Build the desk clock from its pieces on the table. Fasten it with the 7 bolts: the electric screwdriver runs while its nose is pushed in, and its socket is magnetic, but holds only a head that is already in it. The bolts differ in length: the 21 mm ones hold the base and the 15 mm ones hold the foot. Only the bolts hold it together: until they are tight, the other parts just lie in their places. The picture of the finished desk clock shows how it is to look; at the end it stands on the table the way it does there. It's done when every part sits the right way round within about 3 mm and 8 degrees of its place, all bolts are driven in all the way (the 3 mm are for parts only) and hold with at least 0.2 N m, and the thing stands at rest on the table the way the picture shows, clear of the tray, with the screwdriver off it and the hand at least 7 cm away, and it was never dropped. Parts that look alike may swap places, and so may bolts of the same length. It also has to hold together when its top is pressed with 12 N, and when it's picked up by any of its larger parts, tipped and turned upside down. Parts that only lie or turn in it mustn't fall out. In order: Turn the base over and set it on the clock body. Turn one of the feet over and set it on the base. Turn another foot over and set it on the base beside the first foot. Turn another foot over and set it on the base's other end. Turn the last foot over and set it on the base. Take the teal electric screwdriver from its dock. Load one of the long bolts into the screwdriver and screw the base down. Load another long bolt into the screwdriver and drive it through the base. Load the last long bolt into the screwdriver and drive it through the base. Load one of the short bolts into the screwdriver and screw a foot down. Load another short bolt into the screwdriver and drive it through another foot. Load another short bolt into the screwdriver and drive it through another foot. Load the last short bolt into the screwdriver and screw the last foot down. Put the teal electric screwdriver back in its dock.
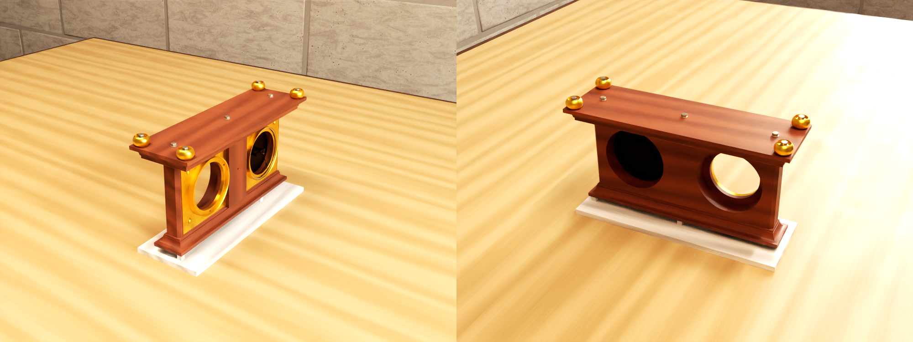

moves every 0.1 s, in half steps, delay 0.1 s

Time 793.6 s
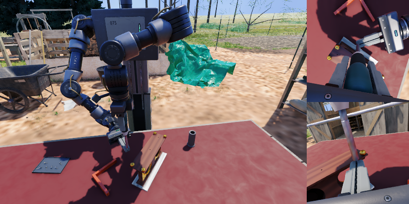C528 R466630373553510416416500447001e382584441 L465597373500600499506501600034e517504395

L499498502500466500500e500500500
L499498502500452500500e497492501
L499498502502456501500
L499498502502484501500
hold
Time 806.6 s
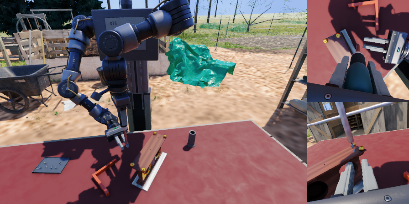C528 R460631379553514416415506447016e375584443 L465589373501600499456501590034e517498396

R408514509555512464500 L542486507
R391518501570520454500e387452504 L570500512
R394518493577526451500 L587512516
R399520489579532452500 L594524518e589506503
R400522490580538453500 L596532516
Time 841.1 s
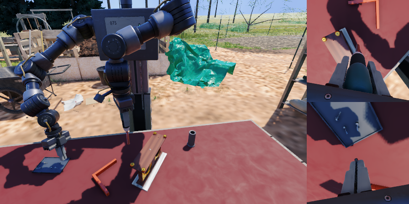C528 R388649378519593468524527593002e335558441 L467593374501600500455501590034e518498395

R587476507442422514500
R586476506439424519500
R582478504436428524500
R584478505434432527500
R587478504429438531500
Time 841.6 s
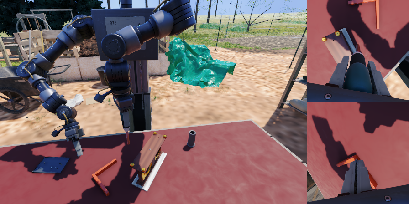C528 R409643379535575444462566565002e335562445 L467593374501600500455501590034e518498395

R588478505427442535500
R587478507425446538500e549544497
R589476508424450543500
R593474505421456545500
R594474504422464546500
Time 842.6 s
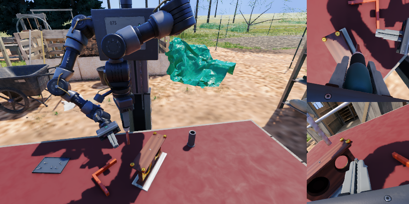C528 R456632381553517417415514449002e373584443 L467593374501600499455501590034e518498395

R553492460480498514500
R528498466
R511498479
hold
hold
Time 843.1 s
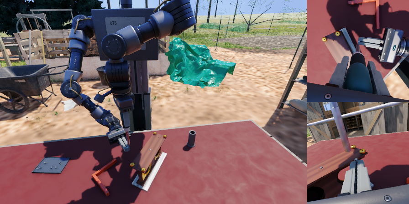C528 R465630373553511416415500447002e382584441 L467593374501600500455501590034e518498395

hold
R502500501
hold
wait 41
L498502499
L495506497
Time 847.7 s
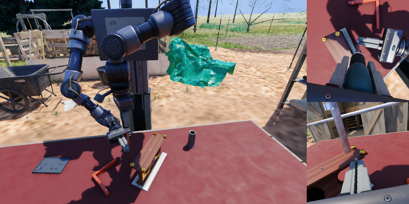C528 R466630373553511416415500447002e382584441 L467593374501600500455501590034e518499395

L491510495
L490512494
L490512496
L496512500
L497508501
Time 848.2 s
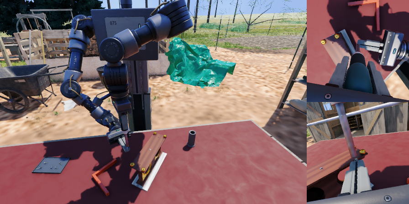C528 R466630373553511416415500447002e382584441 L465596373501600500455501590034e515501395

L500506500
hold
L502500501500494500500
L502500501500476500500
L500500500500460500500
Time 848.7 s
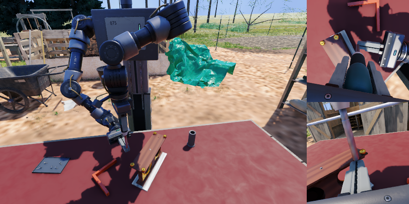C528 R466630373553511416415500447002e382584441 L465598373501600500453501588034e515502395

L500500500500452500500
L499500502500458500500
L499500502500482500500
L499500502500500500500
L499500502500488500500
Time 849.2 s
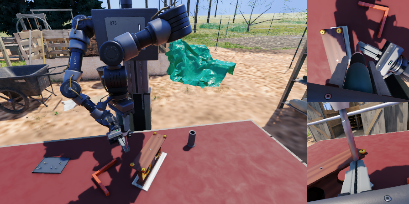C528 R466630373553511416415500447002e382584441 L465598373501600500430501572034e516504395

L502498501500466500500
L502500501500452500500e503502499
L500500500502458501500e500492500
L500500500500484500500
L499498502
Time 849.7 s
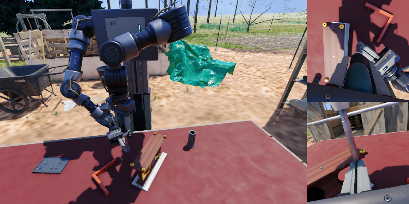C528 R466631373553511416415500447002e381585441 L465598373501600500414501551034e516504395

L499498502500488500500
L501500503500466500500
L502502501502452501500
L502502501502458501500
L500498500502482501500
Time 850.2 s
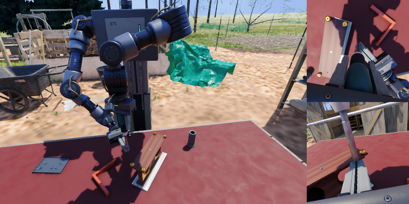C528 R466630373553511416415500447002e381585441 L465598373501600500405501532034e516506395

L499498502500500500500
L498498503500488500500e496490500
Re504494500 L499498502500466500500e494486501
L499498502500452500500
L502500501500458500500
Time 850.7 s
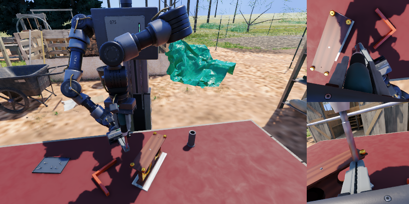C528 R466630373553511416415500447001e382584441 L465598373501600500401501514034e516505395

L500496500500484500500
L500500500502504501500
hold
L499500502500498500500
hold
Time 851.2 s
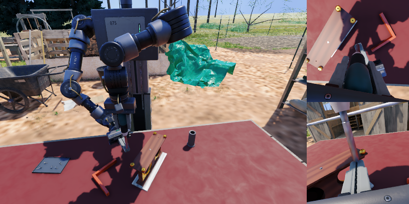C528 R466630373553511416415500447001e382584441 L465598373501600500400501504034e516505395

hold
hold
hold
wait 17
R500498500498498499515
R500500500
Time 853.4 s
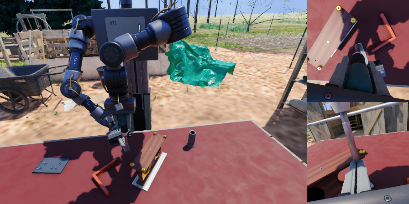C528 R466630373553511416415500447001e382584441 L465598373501600500400501503034e516505395

R500500500500500500500
hold
hold
hold
hold
hold
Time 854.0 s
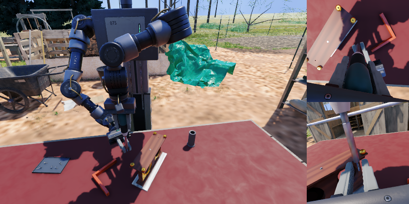C528 R466630373553511416415500447016e382584441 L465598373501600500400501503034e516505395

hold
hold
hold
hold
hold
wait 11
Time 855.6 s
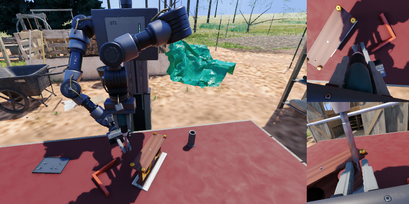C528 R466630373553511416415500447016e382584441 L465598373501600500400501503034e516505395

hold
hold
hold
hold
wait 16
R498498503 L501492503
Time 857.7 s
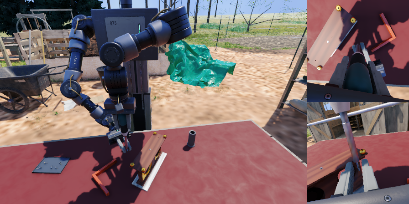C528 R466630373553511416415500447016e382584441 L465598373501600500400501503034e516505395

R496498507 L499486502
R493498512 L500478500
R490498517 L500474500
R488498519 L500470500e502474501
R486498519499500502500 L502470501e501468503
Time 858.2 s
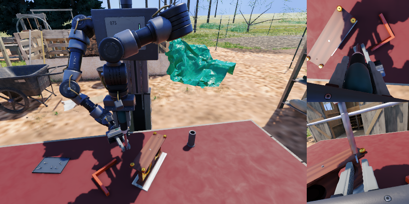C528 R464630376553511416415500447016e380584442 L465594373501600500400501502034e516502395

R479500520501500506500 L504468498
R464502520504498509500 L507470493e502468504
R438504516506498518500 L521480473
R412512514510496525500 L541500457
R394518505514494534500e400438479 L559520442
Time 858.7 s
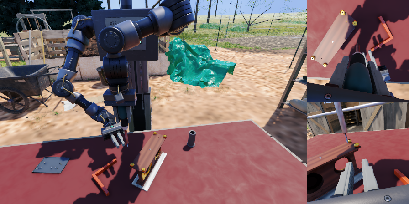C528 R452631380552520417417493445016e366580441 L469589369501600500400501503034e518496396

R387520496517492541500 L565532437
R385520493519490545500 L553538448
R385518493521488546500 L534536467
R387518494523484547500 L514526485
R388520495523480550500e427408485 L503512495
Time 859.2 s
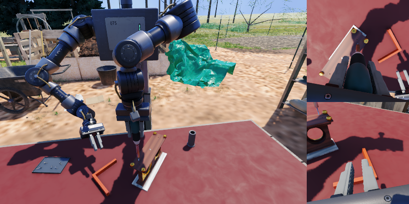C528 R425636379546551427428473436016e343560435 L480597358501600500400501502034e521502395

R388520495525478551500
R390520496528476550500
R387518494531474549500
R385520493532472548500e483428478
R385518495532470543500
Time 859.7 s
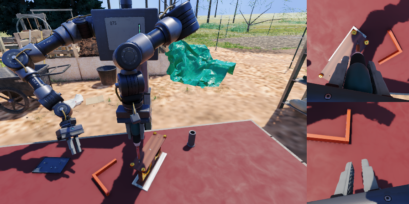C528 R397641378531581450457465417016e333540431 L480598358501600500400501503034e521503395

R383516499533470542500e501452479 L499498502
R381514499534468540500e509462477
R382514498535470535500
R383516496532470532500
R383520496530472528500
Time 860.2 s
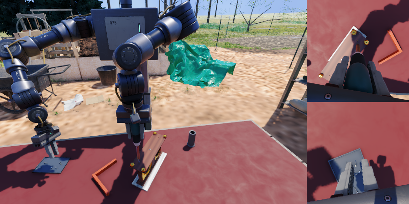C528 R368645378513597480489482402016e335531426 L480598358501600500400501503034e521503395

R387524494528476524500
R394530496526480518500
R422536497519484514500
R453538499513488510500
R481530500
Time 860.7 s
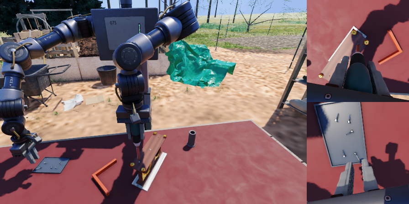C528 R347652377501600500507500400016e346536420 L480598358501600500400501503034e521503395

R494518501
hold
R502502501
hold
hold
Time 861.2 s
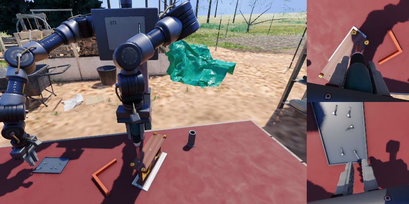C528 R346654377500600500507500400016e348539419 L480598358501600500400501503034e521503395

hold
hold
hold
hold
hold
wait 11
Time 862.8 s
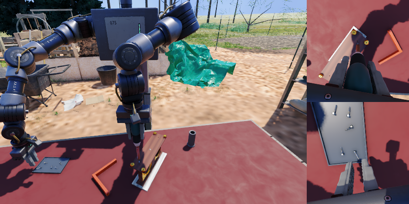C528 R346654377500600500507500400016e348539419 L480598358501600500400501503034e521503395

hold
hold
hold
hold
hold
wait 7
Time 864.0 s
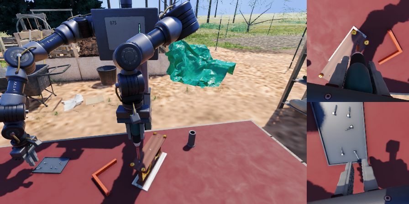C528 R346654377500600500507500400016e348539419 L480598358501600500400501503034e521503395

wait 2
L501498498
L503500495
L504502490
L505504489
L502502492
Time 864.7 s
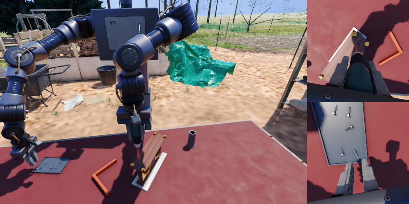C528 R346654377500600500507500400016e348539419 L480599356501600500400501503034e520503395

L502502497
L500502500
hold
L499502502
L499502502
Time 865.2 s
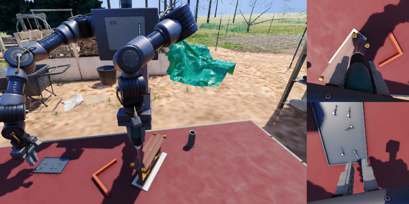C528 R346654377500600500507500400016e348539419 L481600356501600500400501503034e520504395

L499504502
L500506500
L502508501
L502508501
L500508500
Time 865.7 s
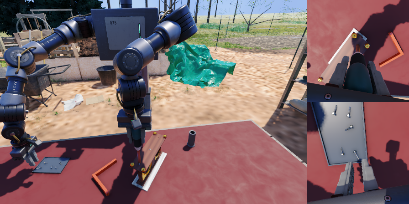C528 R346654377500600500507500400016e348539419 L481602356501600500400501503034e520506395

L500508500
L500508500
L500508500
L500506500
L500498500
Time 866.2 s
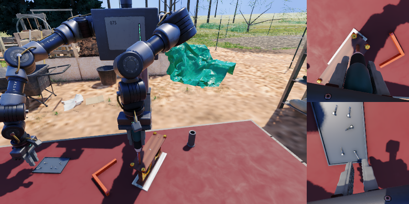C528 R346654377500600500507500400016e348538419 L480603356501600500400501503034e519507395

hold
hold
hold
hold
hold
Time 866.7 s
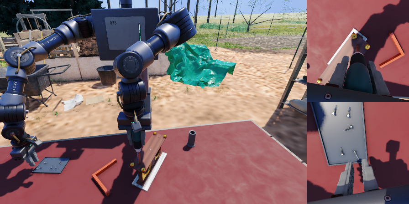C528 R346654377500600500507500400016e348539419 L480603356501600500400501503034e519507395

hold
hold
hold
hold
hold
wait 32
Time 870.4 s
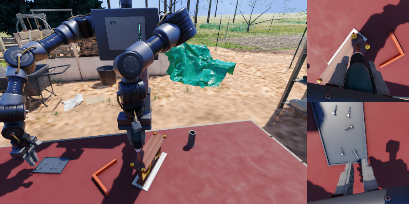C528 R346654377500600500507500400016e348539419 L480603356501600500400501503034e519507395

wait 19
R500500500500500500494
R500502500 L500502500
R499504502 L500506500
R499508502 L500510500
R500510500 L500514500
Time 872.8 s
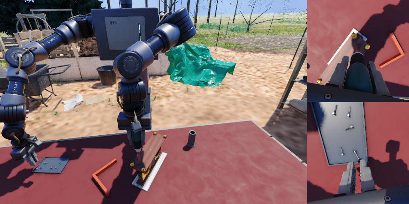C528 R346655377500600500507500400010e348539419 L480604356501600500400501503034e519507395

R501512498500502500500
R500512500
R500514500 L501510498
R500514500500502500500
R500512500 L500510500
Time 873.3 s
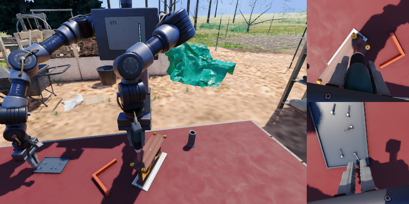C528 R346658377500600500506500400010e350542420 L480604356501600500400501502034e518508395

R501512498
R501512498
R501514498
R498514499500502500500
R500514500 L501510498
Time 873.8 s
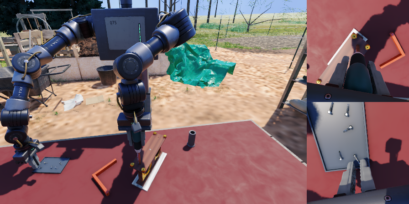C528 R346661377500600500505500400010e352546420 L480604356501600500400501503034e518508395

R500510500
R500508500
L500510500
hold
R501500498
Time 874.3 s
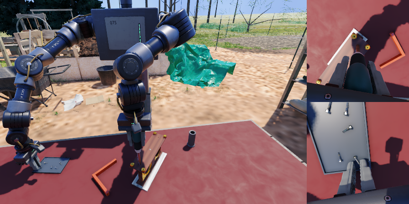C528 R346663377500600500505500400010e353547420 L480605356501600500400501502034e518508395

hold
hold
L502510501
hold
L502510501
